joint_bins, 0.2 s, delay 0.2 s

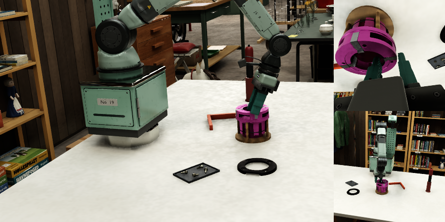R joints -12 53 2 93 -9 56 -7, 435 55 113, -34 -19 -92, 48 -88 1, 34. Camera 847 -1475 603, -41 86 -29, 91 40 -8

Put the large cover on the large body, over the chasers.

128 124 128 130 130 130 130 107
